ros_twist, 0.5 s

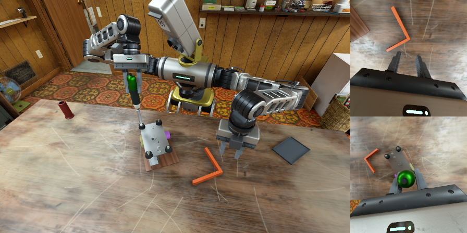R 404 -99 304, 41 14 -90, 34 -94 0, 31. L 460 280 171, 0 0 -100, 0 100 0, 39. Base. Camera 822 219 635, -69 -26 -68, -34 94 -1

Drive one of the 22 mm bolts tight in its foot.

right_twist: {linear: {x: -0.007, y: -0.003, z: -0.025}, angular: {x: 0.00, y: 0.00, z: 0.00}}
right_gripper: {position: 0.000}
left_twist: {linear: {x: 0.000, y: 0.000, z: 0.000}, angular: {x: 0.00, y: 0.00, z: 0.00}}
left_gripper: {position: 0.039}
cmd_vel: {linear: {x: 0.000, y: 0.000}, angular: {z: 0.000}}
